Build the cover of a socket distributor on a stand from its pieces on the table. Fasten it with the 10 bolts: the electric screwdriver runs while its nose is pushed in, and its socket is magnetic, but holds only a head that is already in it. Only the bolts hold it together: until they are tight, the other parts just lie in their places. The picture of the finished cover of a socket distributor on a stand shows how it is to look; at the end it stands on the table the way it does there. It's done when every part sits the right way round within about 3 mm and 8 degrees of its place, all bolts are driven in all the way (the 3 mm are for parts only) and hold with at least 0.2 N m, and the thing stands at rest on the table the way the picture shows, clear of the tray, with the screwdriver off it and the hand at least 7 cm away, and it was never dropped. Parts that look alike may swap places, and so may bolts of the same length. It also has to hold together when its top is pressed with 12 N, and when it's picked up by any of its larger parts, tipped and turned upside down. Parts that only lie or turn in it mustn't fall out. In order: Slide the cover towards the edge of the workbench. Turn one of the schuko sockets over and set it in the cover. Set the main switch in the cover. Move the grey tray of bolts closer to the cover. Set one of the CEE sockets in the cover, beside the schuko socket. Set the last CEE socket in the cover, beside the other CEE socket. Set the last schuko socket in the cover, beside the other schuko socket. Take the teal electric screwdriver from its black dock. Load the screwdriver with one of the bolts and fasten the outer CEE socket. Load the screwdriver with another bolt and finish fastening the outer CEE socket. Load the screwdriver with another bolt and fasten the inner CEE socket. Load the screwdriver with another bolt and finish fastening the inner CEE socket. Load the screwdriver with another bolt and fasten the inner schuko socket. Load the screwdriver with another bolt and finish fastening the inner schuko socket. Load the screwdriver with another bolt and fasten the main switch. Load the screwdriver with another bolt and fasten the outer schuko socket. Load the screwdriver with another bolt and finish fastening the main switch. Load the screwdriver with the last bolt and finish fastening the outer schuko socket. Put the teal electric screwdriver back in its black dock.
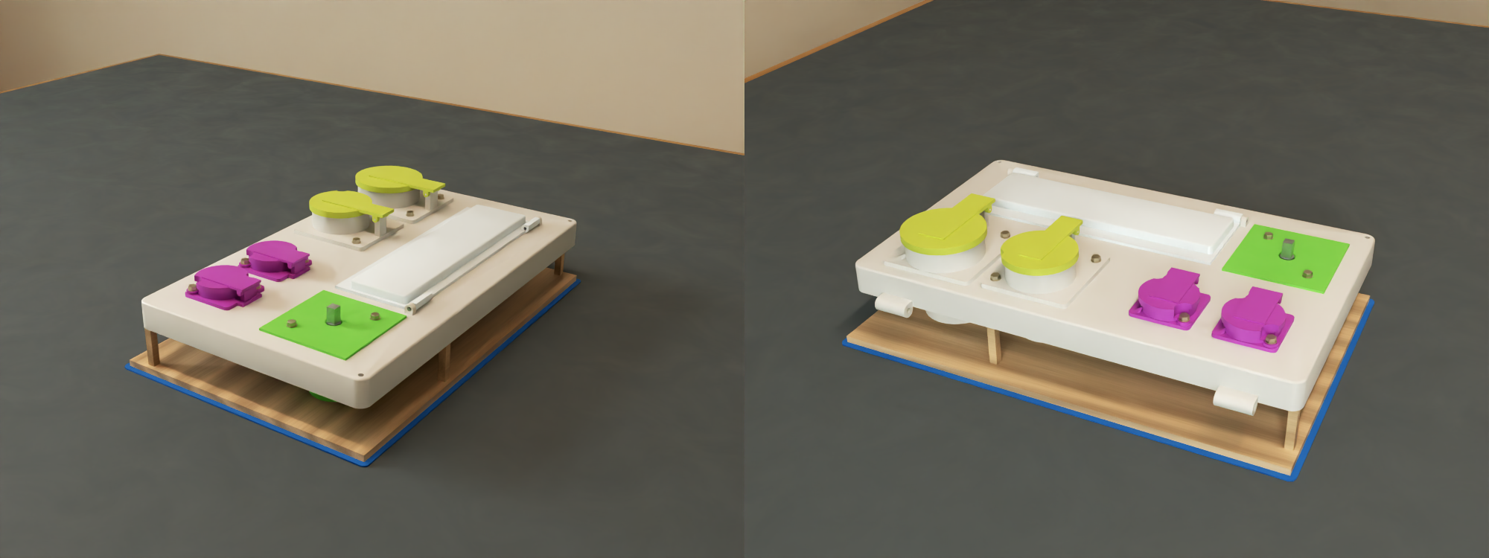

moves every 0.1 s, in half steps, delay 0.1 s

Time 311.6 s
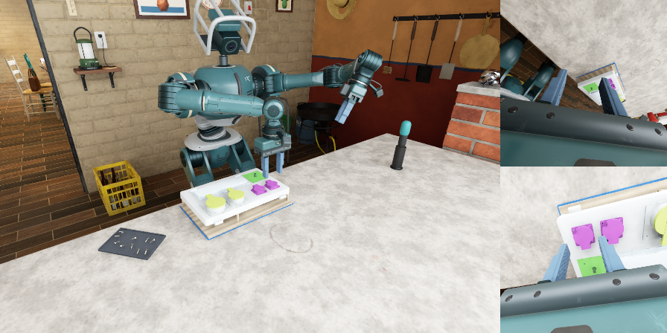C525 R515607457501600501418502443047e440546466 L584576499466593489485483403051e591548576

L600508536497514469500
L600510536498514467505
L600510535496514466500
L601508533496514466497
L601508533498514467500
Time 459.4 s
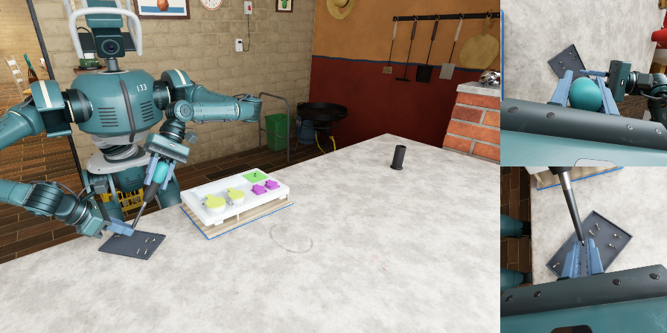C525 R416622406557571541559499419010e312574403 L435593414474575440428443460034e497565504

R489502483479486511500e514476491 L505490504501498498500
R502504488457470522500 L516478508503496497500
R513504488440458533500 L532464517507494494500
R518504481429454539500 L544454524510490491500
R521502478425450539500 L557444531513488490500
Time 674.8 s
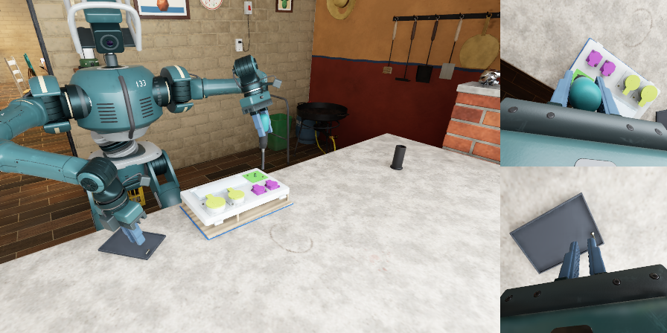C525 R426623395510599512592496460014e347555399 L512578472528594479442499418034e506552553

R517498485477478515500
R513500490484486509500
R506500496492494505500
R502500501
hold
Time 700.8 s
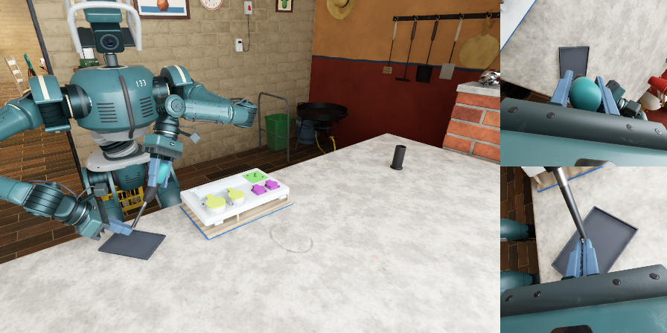C525 R415623406556572541557503418002e313567402 L437595417486589456481454413034e490567495

R503498499 L496506509551406539500
L495504509551406539500
L495504509552408537500
L496502505522464515500
R501496503 L500502496477540482500
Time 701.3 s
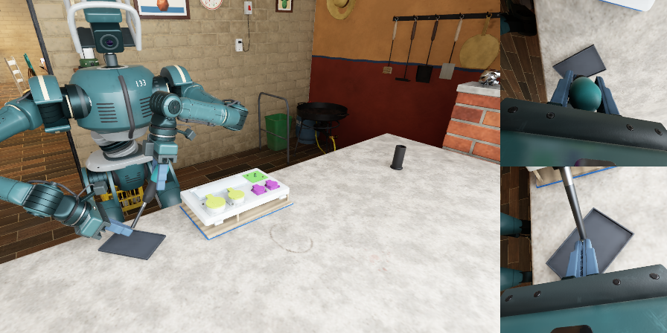C525 R415623406557572540558500419001e313567403 L436595419481597483554496416034e483567487

L501500492453582467500
R504496501 L502498490448592463500
L500500489448592463500
L497498490448592463500
L495496492449592461500
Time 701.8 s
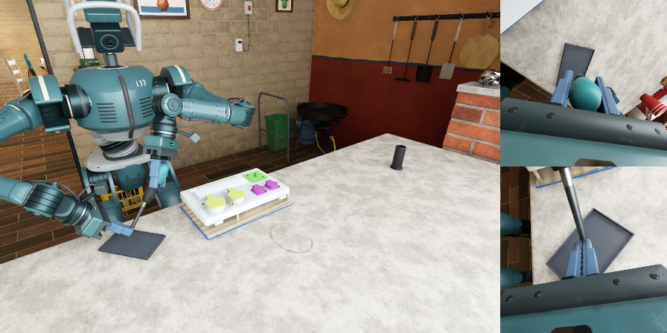C525 R415623406557572540558500419001e313567402 L436594416484585450468448421034e492567497

L494496493451592462500
R502494501 L495500496465564474500
L496502499485526490500
hold
hold
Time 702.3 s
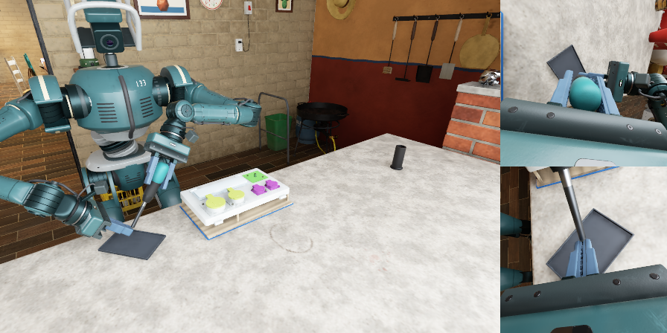C525 R415622406557572540558500419001e313567402 L435593414473574438428442462034e496569505

hold
hold
hold
hold
hold
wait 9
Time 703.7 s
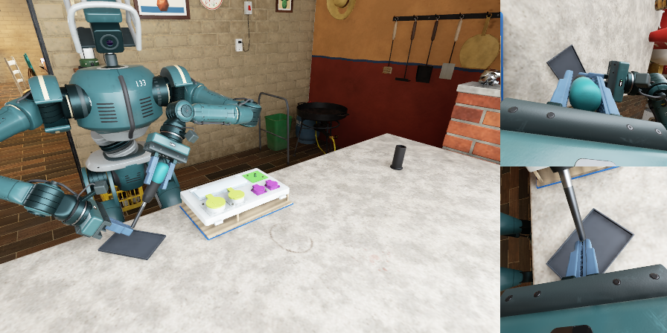C525 R415622406557572540558500419001e313567402 L435593414474574438428442462034e496569504

hold
R500498500 L500502500504496501500
R495506496 L500502500507492505500
R490512494501500498500 L501504498510484508500
R485516494503500497500 L503500499513474510500
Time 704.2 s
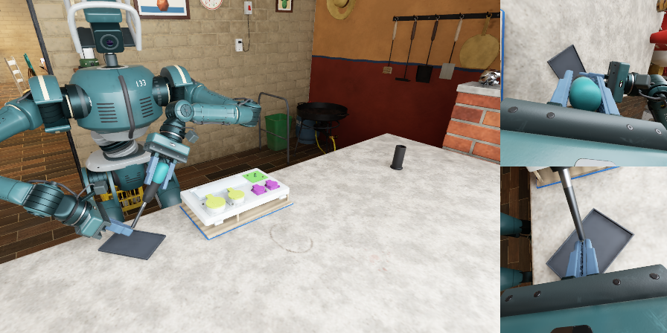C525 R415623405557571541558499419002e313568403 L435594415474576440431442457034e495569503

R486512497504500495500 L502498501516468513500
L501498503518468514500
R498502499 L503500503516472513500
R500502500 L504498501512478509500
L499498502509486505500
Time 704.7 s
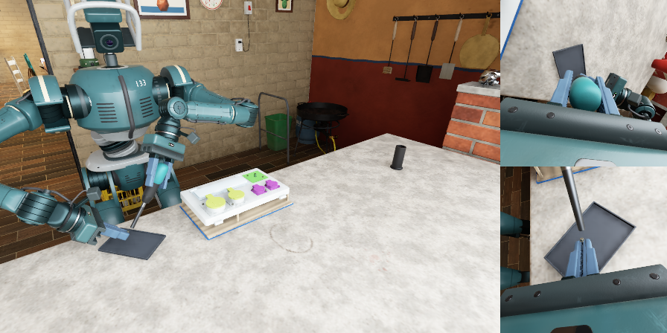C525 R412625405559569542558499419002e311569404 L436594415482582446453444432034e493568499

hold
hold
hold
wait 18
R500500500500502500500
R502498501505506504500
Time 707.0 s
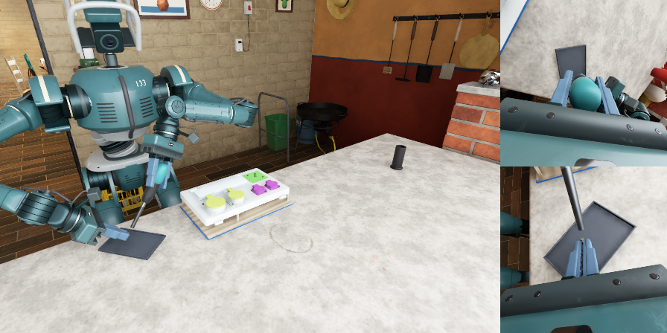C525 R412625405559569542558499419002e311569404 L436594415483583448456446428034e492568498

R503496503512510509500
R507494503517514511500
R507492503520518514500
R507492505518516514500
R505490504513510510500
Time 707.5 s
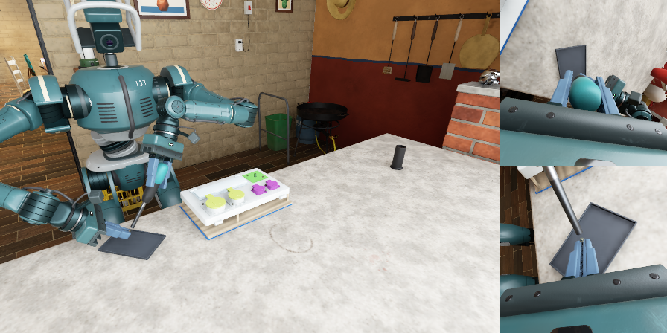C525 R414624405557569544547516413002e313568403 L436594415483583448456446428034e492568498

R503492503507506505500
R503494503502502501500e503490497
R500496504
R500496504498498499500
R499498502488490491500
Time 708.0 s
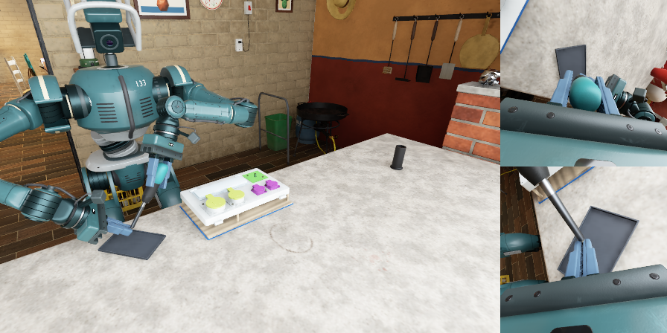C525 R414622407557569545543522412002e314567402 L436594415482583448456446428034e492568498

R503498499479480483500 L502500501503492503500
R503498497477478482500 L503502503521460517500
R504498495480482486500 L504504506542424529500
R501500496488490491500 L501504509551410535500
L498504510551406535500
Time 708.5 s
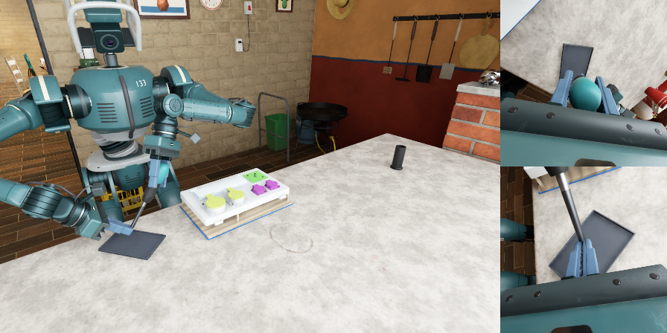C525 R415622406559569542558500418002e313568403 L437595417486591462496461408034e488566491

L498500510551406535500
L497498507544420530500
L500498500507486505500
R500498500 L505498493464556475500
L505496491447586465500
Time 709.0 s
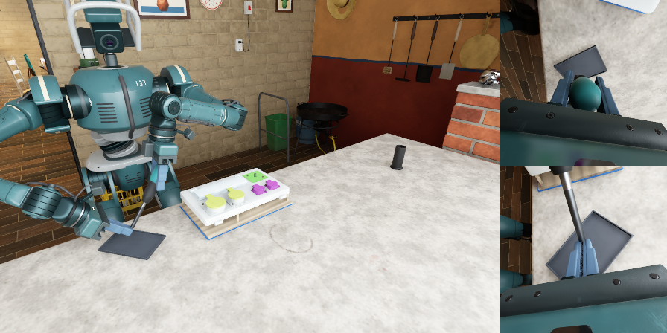C525 R415622405559569542558499419002e313568403 L436596419483597481545490411034e485566488

L504496489446592462500
R499500502 L501496487446592462500
L497494490446592462500
L495492492447592460500
L494494493452586464500
